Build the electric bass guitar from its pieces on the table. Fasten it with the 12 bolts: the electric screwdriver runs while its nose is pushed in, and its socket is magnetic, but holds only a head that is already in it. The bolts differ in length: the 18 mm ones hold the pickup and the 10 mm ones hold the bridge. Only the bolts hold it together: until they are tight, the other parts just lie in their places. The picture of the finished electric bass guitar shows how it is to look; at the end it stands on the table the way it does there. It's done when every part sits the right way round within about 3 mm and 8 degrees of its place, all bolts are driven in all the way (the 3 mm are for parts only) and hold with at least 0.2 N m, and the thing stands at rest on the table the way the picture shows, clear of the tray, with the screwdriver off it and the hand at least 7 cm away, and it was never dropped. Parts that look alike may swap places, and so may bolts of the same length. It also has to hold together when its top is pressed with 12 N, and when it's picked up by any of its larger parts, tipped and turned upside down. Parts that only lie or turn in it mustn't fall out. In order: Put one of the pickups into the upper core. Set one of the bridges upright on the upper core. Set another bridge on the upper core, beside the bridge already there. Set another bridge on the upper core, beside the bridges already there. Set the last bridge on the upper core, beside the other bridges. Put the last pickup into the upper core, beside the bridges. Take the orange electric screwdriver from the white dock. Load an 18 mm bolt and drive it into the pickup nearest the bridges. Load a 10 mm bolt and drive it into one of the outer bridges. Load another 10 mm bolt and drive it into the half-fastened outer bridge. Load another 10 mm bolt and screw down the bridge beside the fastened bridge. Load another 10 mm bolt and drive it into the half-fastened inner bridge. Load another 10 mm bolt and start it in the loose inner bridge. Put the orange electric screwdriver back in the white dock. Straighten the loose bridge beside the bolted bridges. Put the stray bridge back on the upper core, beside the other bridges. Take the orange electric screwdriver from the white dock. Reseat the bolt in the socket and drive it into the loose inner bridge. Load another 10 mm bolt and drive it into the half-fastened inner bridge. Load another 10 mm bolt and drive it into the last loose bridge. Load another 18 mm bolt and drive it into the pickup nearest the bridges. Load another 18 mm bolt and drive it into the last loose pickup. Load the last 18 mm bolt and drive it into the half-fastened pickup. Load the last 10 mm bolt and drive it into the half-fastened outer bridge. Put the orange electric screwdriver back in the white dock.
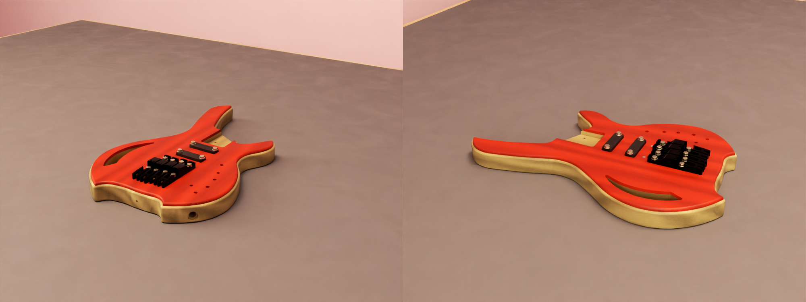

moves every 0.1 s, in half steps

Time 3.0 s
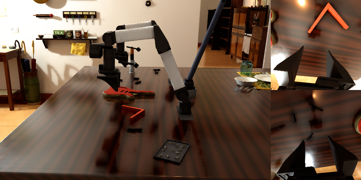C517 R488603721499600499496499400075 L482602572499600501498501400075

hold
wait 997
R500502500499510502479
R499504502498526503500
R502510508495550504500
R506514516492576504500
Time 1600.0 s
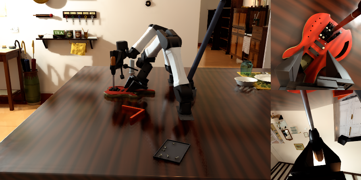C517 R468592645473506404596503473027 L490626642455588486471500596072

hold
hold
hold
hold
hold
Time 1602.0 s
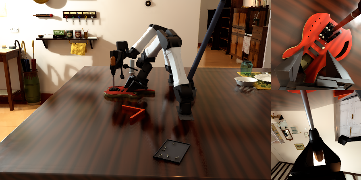C517 R468592645472506404596503472027 L490626642455588486472501596072

hold
hold
hold
hold
hold
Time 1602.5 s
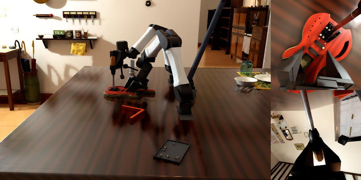C517 R468592645472506404596503472027 L490626642455588486472501596072

hold
hold
hold
hold
hold
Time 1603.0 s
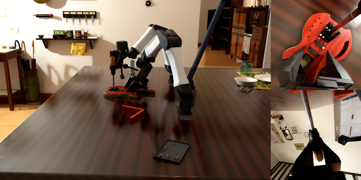C517 R468592645472506404596503472027 L490626642455588486472501596072

hold
hold
hold
hold
hold
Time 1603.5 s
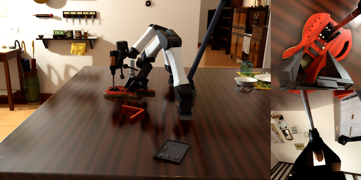C517 R468592645472506404596503472027 L490626642455588486472501596072

hold
hold
hold
hold
hold
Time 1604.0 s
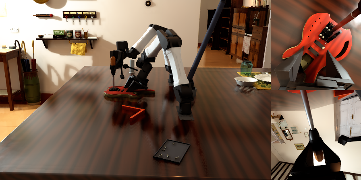C517 R468592645472506404596503472027 L490626642455588486472501596072

hold
hold
hold
hold
hold
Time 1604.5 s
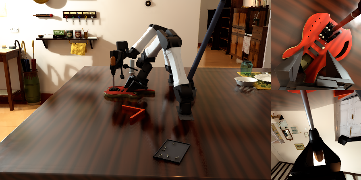C517 R468592645472506404596503472027 L490626642455588486472501596072

hold
hold
hold
hold
hold
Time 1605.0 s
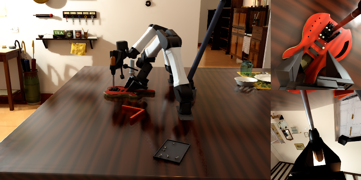C517 R468592645472506404596503472027 L490626642455588486472501596072

hold
hold
hold
hold
hold
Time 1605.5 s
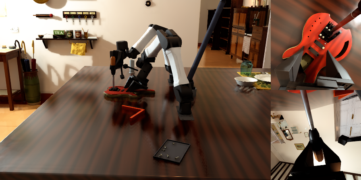C517 R468592645472506404596503472026 L490626642455588486472501596072

hold
hold
hold
hold
hold
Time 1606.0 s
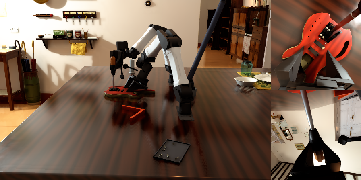C517 R468592645472506404596502472027 L490626642455588486472501596072

hold
hold
hold
hold
hold
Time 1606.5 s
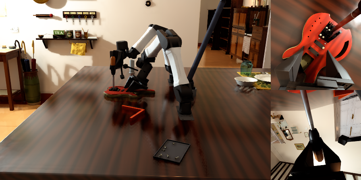C517 R468592645472506404596502472027 L490626642455588486472501596072

hold
hold
hold
hold
hold
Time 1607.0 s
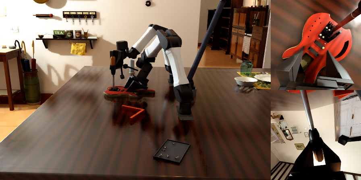C517 R468592645472506404596502472027 L490626642455588486472501596072

hold
hold
hold
hold
hold
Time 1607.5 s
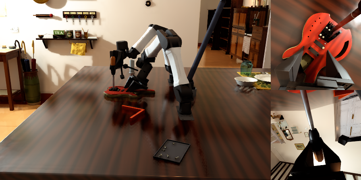C517 R468592645472506404596502472027 L490626642455588486472501596072

hold
hold
hold
hold
hold
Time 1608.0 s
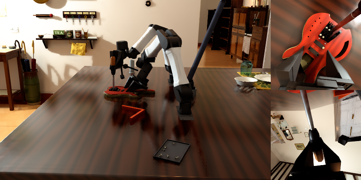C517 R468592645472506404596502472027 L490626642455588486472501596072

hold
hold
hold
hold
hold
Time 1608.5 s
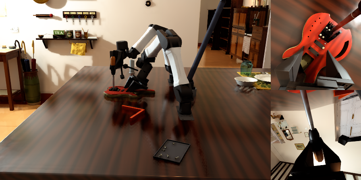C517 R468592645472506404596502472027 L490626642455588486472501596072

hold
hold
hold
hold
hold
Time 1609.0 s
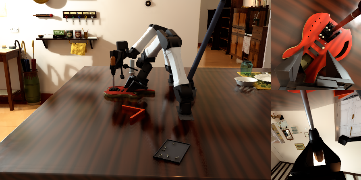C517 R468592645472506404596502472027 L490626642455588486472501596072

hold
R503508499
hold
hold
hold
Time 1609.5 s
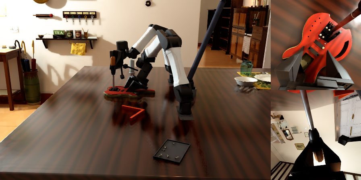C517 R468592645472506404596502472027 L490626642455588486472501596072

hold
hold
hold
hold
hold
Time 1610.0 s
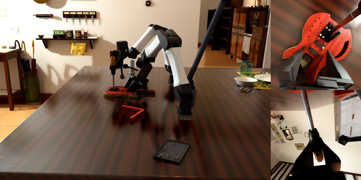C517 R468592645472506404596502472027 L490626642455588486472501596072

hold
hold
hold
hold
hold
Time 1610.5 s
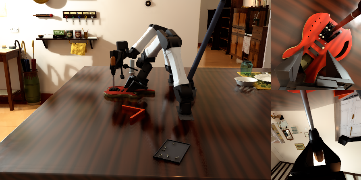C517 R468592645472506404596502472027 L490626642455588486472501596072

hold
hold
hold
hold
hold
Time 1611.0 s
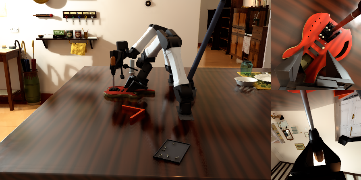C517 R468592645472506404596502472027 L490626642455588486472501596072

hold
hold
hold
hold
hold
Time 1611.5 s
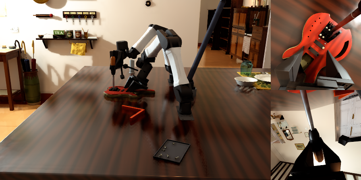C517 R468592645472506404596502472027 L490626642455588486472501596072

hold
hold
hold
hold
hold
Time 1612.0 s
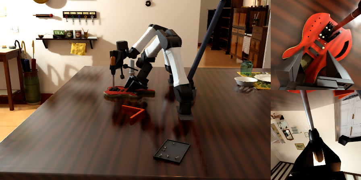C517 R468592645472506404596502472027 L490626642455588486472501596072

hold
hold
hold
hold
hold
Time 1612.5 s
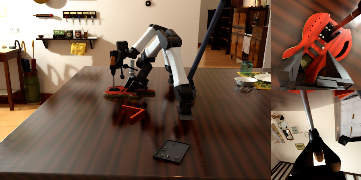C517 R468592645472506404596502472027 L490626642455588486472501596072

hold
hold
hold
hold
hold
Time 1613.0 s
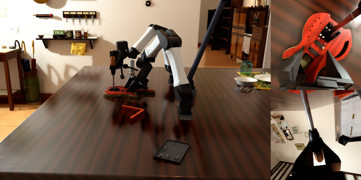C517 R468592645471506404596502472027 L490626642455588486472501596072

hold
hold
hold
hold
hold
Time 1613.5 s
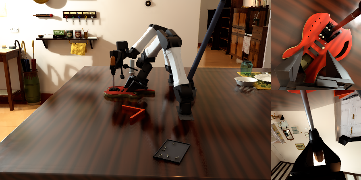C517 R468592645471506404596502471027 L490626642455588486472501596072

hold
hold
hold
hold
hold
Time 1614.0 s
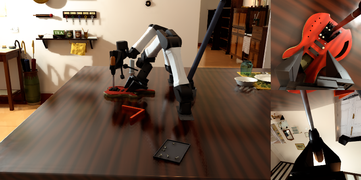C517 R468592645471506404596502471027 L490626642455588486472501596072

hold
hold
hold
hold
hold
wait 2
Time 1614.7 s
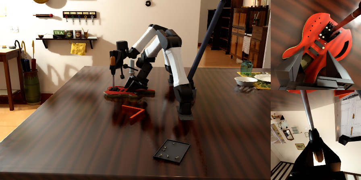C517 R468592645471506404596502471027 L490626642455588486472501596072

hold
hold
hold
hold
hold
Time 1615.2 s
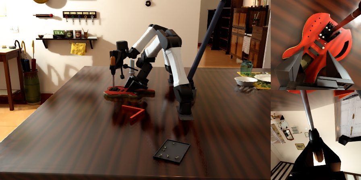C517 R468592645472506404596502472027 L490626642455588486472501596072

hold
hold
hold
hold
hold
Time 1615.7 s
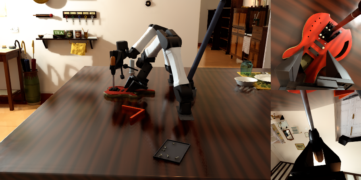C517 R468592645471506404596502472027 L490626642455588486472501596072

hold
hold
hold
hold
hold
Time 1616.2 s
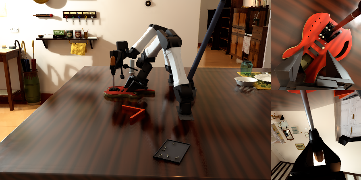C517 R468592645471506404596502472027 L490626642455588486472501596072

hold
hold
hold
hold
hold
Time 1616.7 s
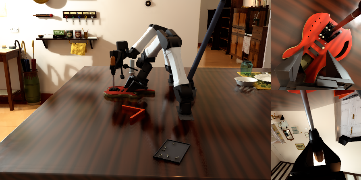C517 R468592645471506404596502471027 L490626642455588486472501596072

hold
hold
hold
hold
hold
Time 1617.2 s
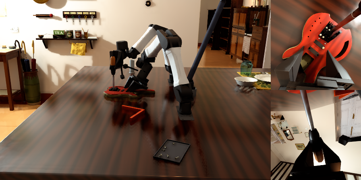C517 R468592645471506404596502471027 L490626642455588486472501596072

hold
hold
hold
hold
hold
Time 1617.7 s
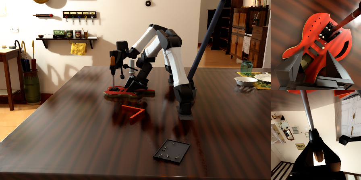C517 R468592645471506404596501471027 L490626642455588486472501596072

hold
hold
hold
hold
hold
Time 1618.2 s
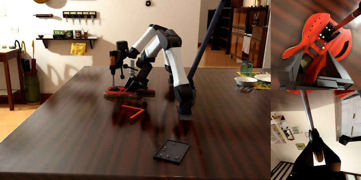C517 R468592645471506404596501471027 L490626642455588486472501596072

hold
hold
hold
hold
hold
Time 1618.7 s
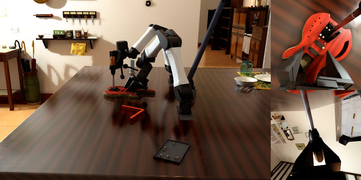C517 R468592645471506404596501471027 L490626642455588486472501596072

hold
hold
hold
hold
hold
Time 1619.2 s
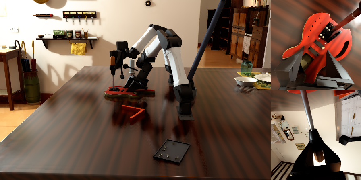C517 R468592645471506404596501471027 L490626642455588486472501596072

hold
hold
hold
hold
hold
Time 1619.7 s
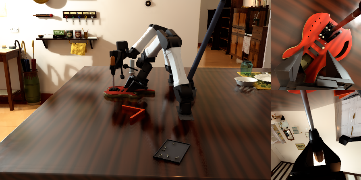C517 R468592645471506404596501471027 L490626642455588486472501596072

hold
hold
hold
hold
hold
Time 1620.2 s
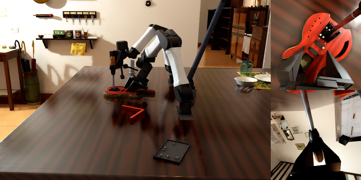C517 R468592645471506404596501471027 L490626642455588486472501596072

hold
hold
hold
hold
hold
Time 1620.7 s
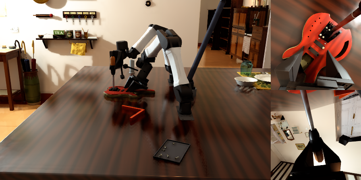C517 R468592645471506404596501471027 L490626642455588486472501596072

hold
hold
hold
hold
hold
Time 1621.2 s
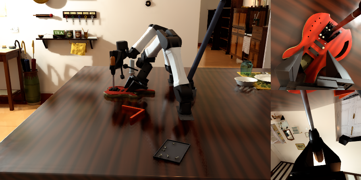C517 R468592645471506404596501471027 L490626642455588486472501596072

hold
hold
hold
hold
hold
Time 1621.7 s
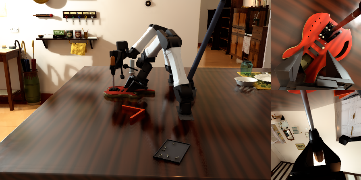C517 R468592645471506404596501471027 L490626642455588486472501596072

hold
hold
hold
hold
hold
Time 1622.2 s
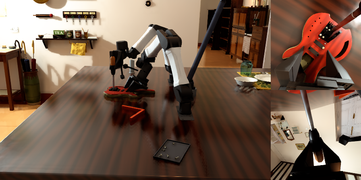C517 R468592645471506404596501471027 L490626642455588486472501596072

hold
hold
hold
hold
hold
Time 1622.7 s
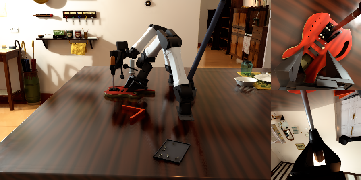C517 R468592645471506404596501471027 L490626642455588486472501596072

hold
hold
hold
hold
hold
